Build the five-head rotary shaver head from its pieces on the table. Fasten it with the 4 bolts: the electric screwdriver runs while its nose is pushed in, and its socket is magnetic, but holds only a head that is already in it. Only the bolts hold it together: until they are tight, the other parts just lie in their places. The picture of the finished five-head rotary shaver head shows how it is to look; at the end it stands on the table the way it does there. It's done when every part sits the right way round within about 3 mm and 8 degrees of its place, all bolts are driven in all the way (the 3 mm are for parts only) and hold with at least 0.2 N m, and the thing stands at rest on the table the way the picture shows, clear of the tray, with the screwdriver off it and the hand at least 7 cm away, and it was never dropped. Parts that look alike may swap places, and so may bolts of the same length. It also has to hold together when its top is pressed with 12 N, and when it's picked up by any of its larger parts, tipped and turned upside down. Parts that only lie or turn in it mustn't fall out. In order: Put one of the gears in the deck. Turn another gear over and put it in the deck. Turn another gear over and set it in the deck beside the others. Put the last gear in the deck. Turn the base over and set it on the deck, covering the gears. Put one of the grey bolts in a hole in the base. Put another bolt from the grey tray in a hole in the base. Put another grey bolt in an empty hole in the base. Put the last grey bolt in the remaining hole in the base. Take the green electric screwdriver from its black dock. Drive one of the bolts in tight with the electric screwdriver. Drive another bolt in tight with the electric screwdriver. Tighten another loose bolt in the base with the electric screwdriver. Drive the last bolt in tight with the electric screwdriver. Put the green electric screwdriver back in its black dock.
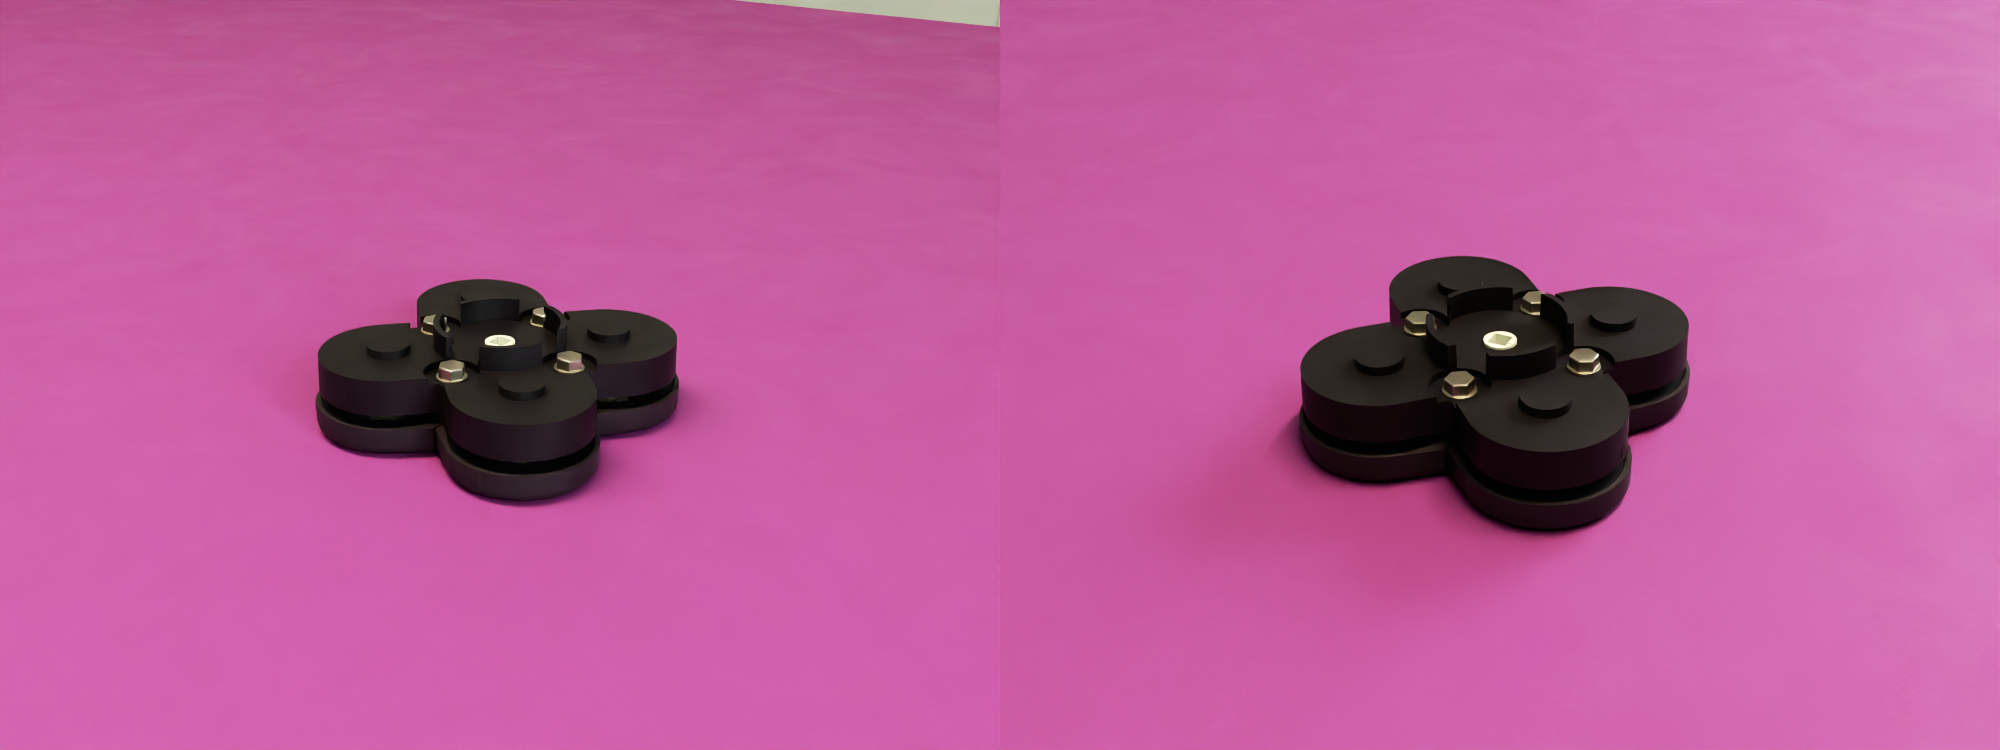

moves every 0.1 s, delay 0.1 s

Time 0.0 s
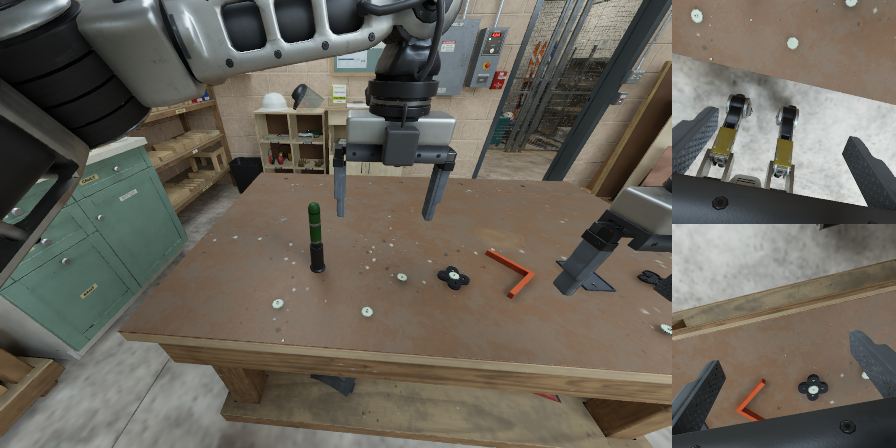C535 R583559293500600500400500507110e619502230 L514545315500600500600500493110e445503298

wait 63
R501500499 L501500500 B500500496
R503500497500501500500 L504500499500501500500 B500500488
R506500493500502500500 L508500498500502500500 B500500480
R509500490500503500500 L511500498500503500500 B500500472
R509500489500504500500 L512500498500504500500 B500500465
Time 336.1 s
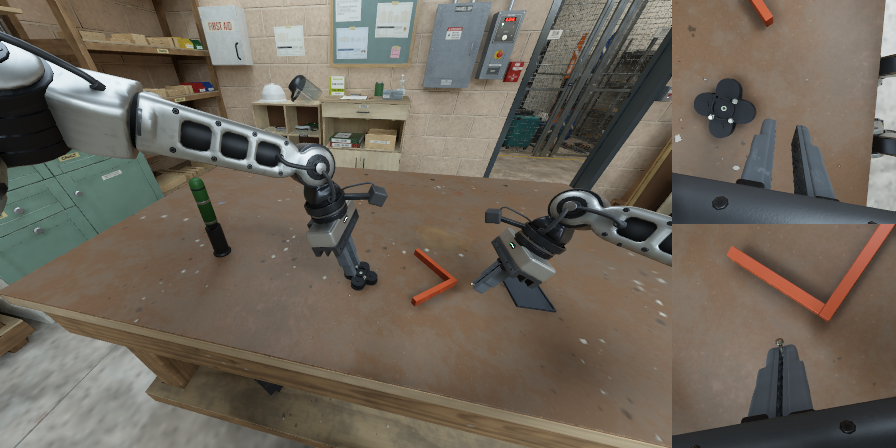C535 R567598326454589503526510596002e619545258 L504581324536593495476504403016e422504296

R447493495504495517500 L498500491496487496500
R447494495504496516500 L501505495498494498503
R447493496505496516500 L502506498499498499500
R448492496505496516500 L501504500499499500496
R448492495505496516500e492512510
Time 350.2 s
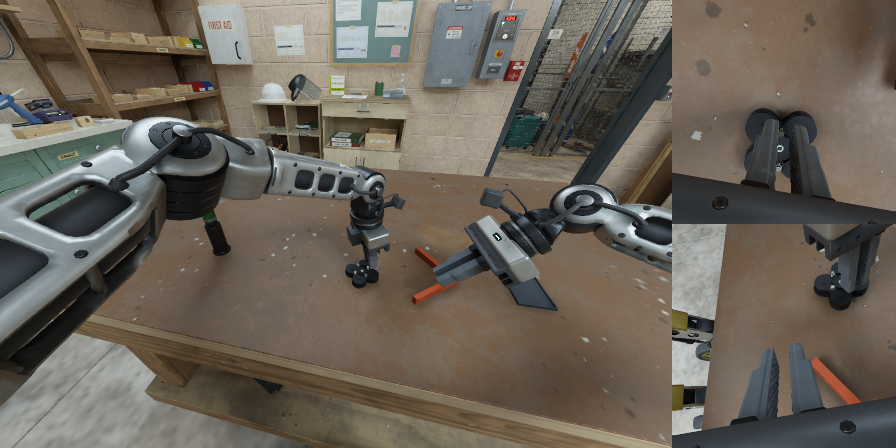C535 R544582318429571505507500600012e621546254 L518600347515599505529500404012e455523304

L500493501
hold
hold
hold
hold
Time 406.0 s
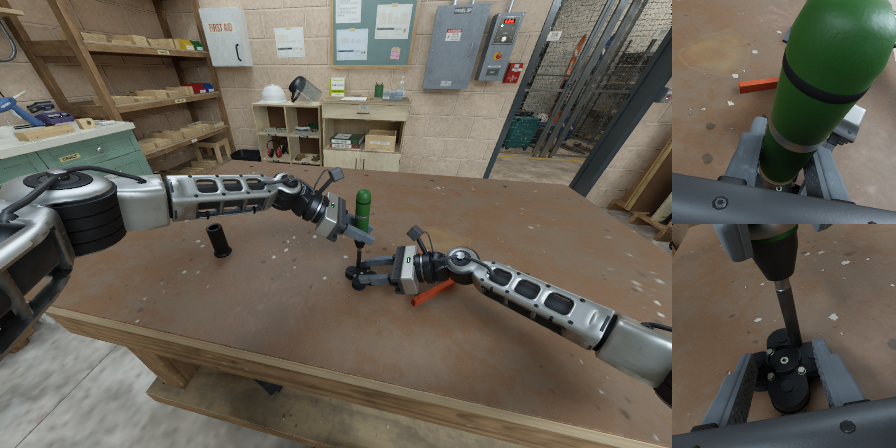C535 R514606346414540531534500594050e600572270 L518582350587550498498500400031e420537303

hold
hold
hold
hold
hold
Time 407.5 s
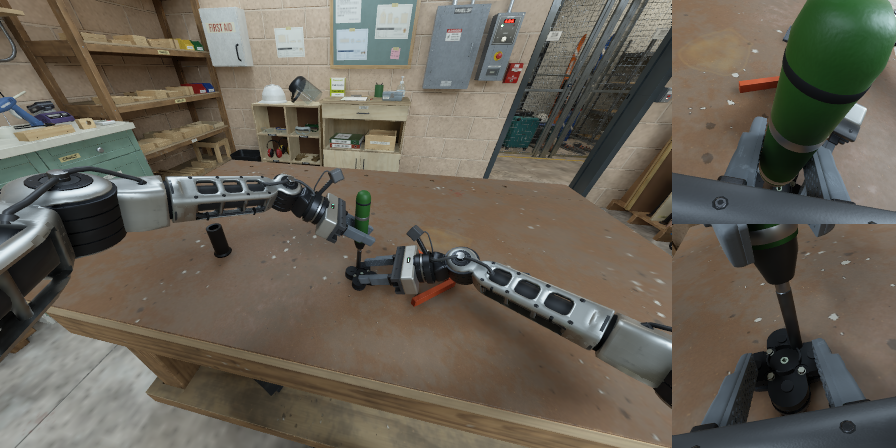C535 R514606346414540531534500594050e600572270 L518582350587550498498500400031e420537303

hold
L500507501
hold
L501507501
hold
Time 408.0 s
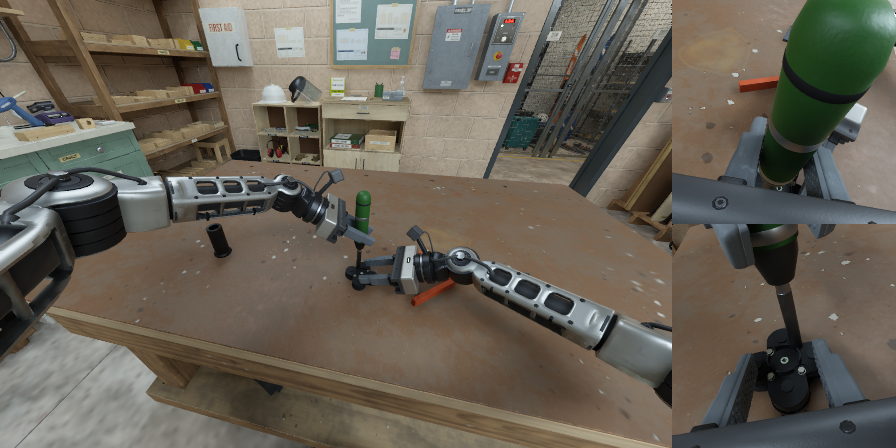C535 R514606346414540531534500594050e600572270 L518582350587550498498500400031e420537303

L501508501
hold
L500508501
hold
hold
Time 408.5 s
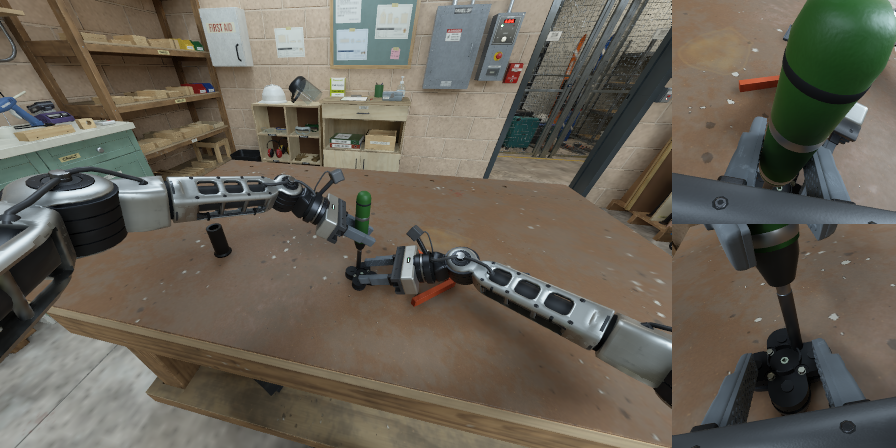C535 R514606346414540531534500594050e600572270 L518582350586550498498500400031e420537303

hold
hold
hold
hold
hold
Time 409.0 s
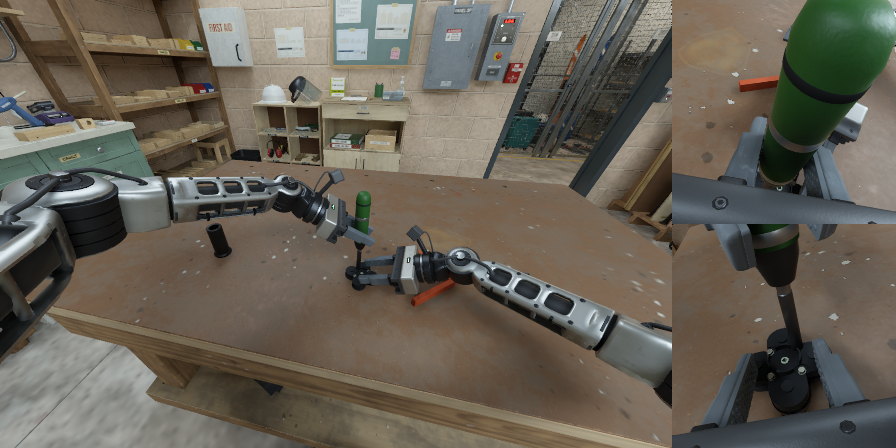C535 R514606346414540531534500594050e600572270 L518582350587550498498500400031e420537303

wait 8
L501507501
L501506501
L501503501
L501500500
L501496500
L501492501
L500485502
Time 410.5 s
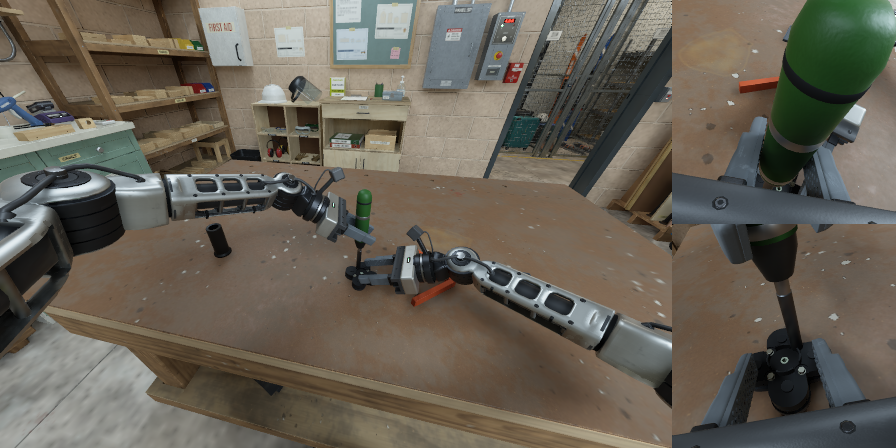C535 R513606346414540531534500594050e600572270 L518581350586551498498500400031e419536303

L499478502
L492481502500499500500
L482485505500497500500
R501513498 L470488508500496500500
R501510498 L459490511500494500500
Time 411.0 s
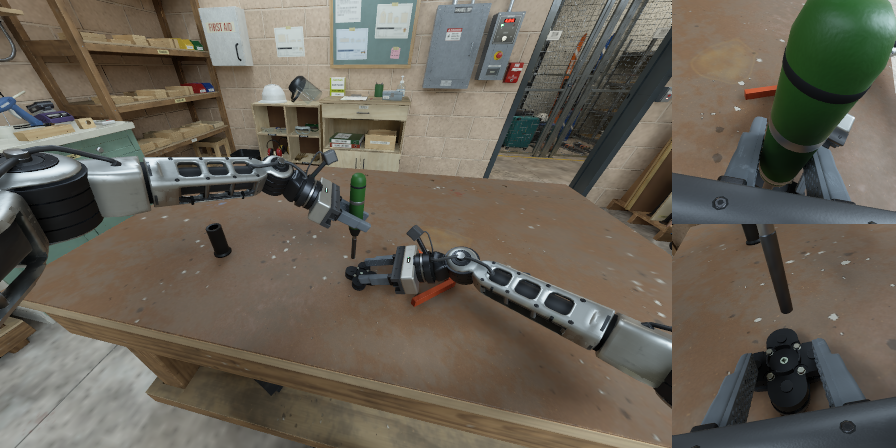C535 R514606346414540531534500594050e600572270 L511572351586551502502501400031e414530300

R501506498 L452492512499493500500
R501500498 L450493512499493499500
R504492497 L451494511500493500500
R507482497 L452494511500493500500
R512474497 L452493512500492500500
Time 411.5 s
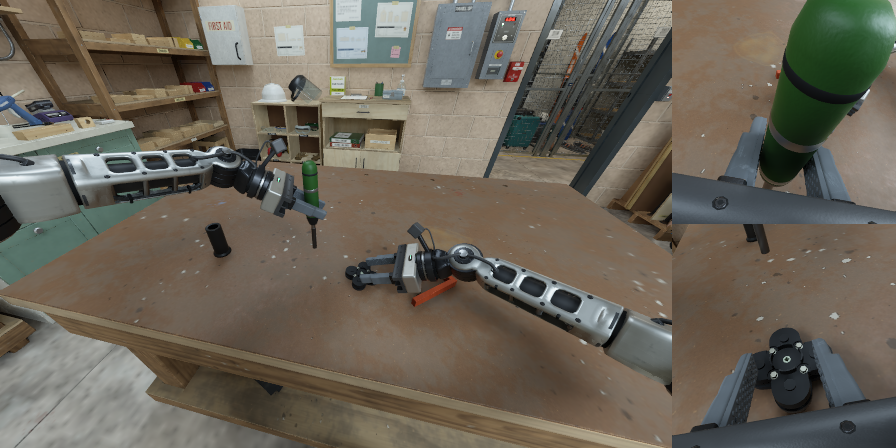C535 R515602344415542530534500594050e603568269 L485568357585550513515500401031e398529291

R518469496 L452493514500492500500
R521466494 L452492513500493500500
R522467492 L451492512500493500500
R518473492 L450492511500492500500
R512480494 L450493511500492500500
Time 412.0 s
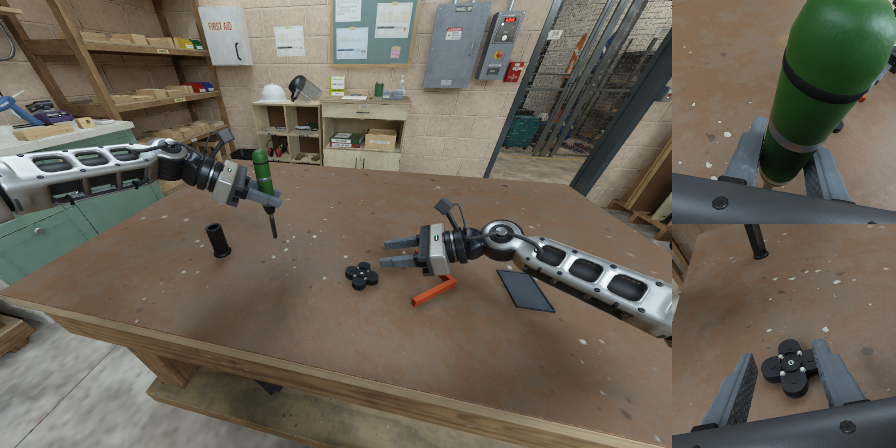C535 R525586341415543531534500594050e612559264 L459564363583550525529500404031e388529282

R506489497 L451493512500493500500e491497489
L451494513500493500500
R501500500 L452493513500492501500
L451493512500492501500
L455495511500493500500
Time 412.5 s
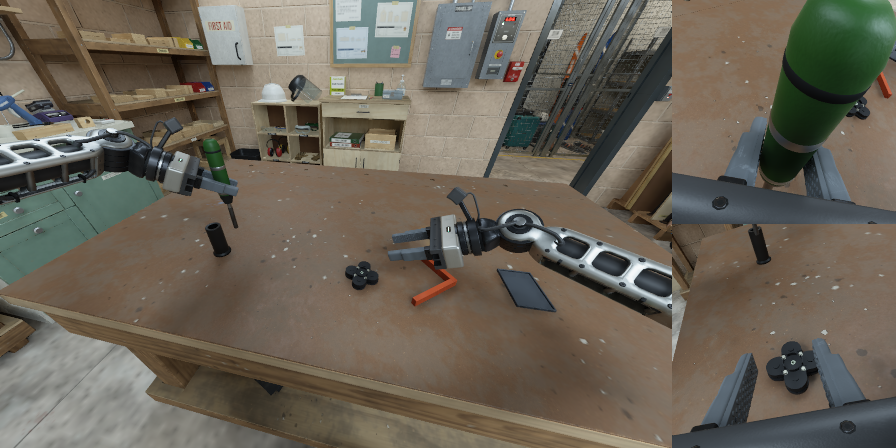C535 R527582341415543530533500594050e613558263 L432560370578551536542500409031e385528278

L461500510500494500500
L472508507500496500500
L484516503500497500500
L494525501
L498530501
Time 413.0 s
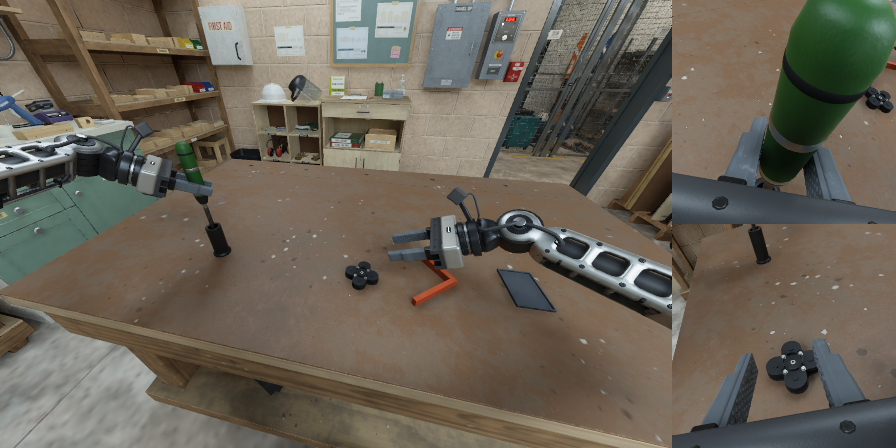C535 R527582341415543530533500594050e613558263 L419566373576550541548500412031e384532278

L500532501
L500530500
L500525499
L500518499
L500513500
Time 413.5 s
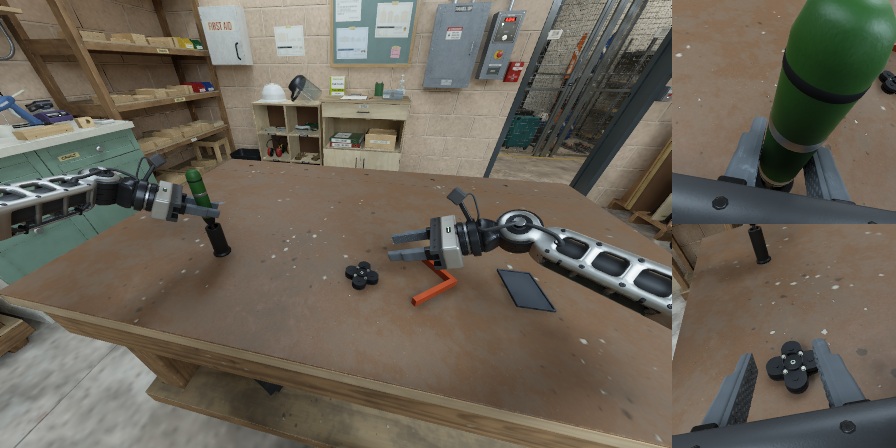C535 R527582341415543530533500594050e613558263 L419581373576550541548500412031e386538280

L500509500
L500508500
L499506501
hold
hold
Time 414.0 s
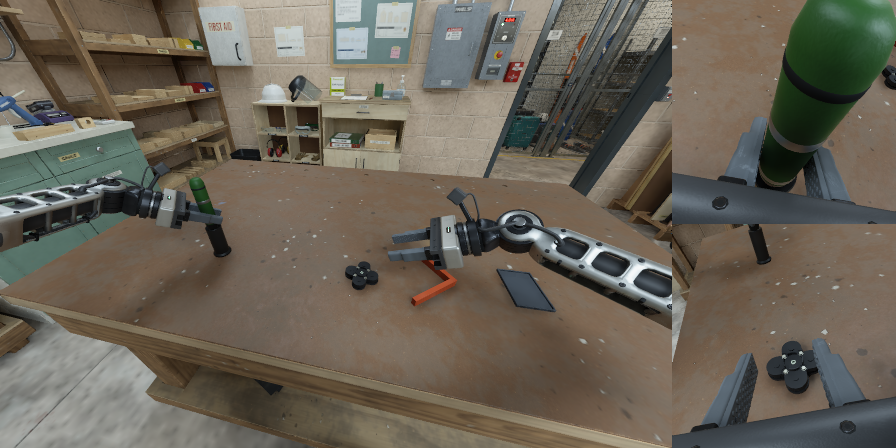C535 R527582341415543530533500594050e613558263 L420584373576550541548499412031e386540281

hold
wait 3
L499504502501500501528
hold
hold
L500500499
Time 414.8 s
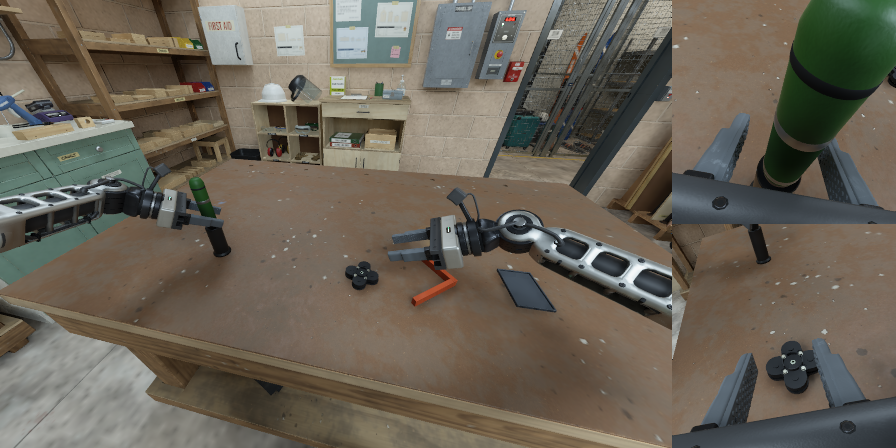C535 R527582341415543530533500594050e613558263 L419585373576550542548500412059e386540281

L498499498
L494497497
L489493494
L482488490
L477485487
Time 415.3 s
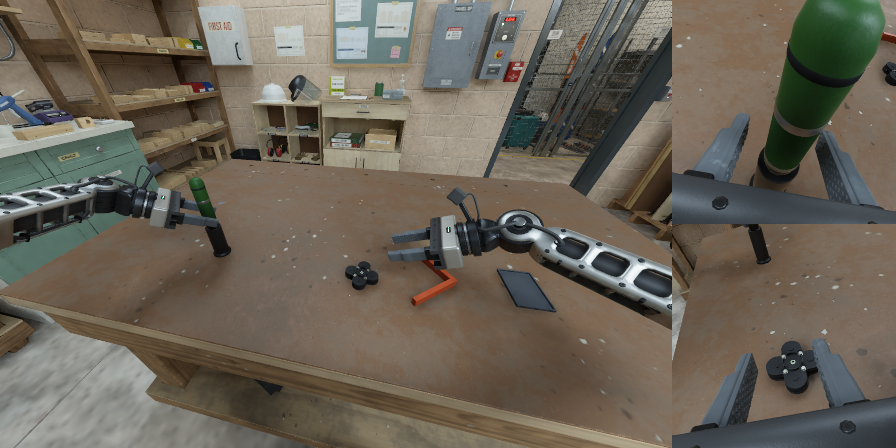C535 R527582341415543530533500594050e613558263 L415582371576550542548500412059e384539278

L475484487
L477485488
R500500500 L483488491
L490493494
hold
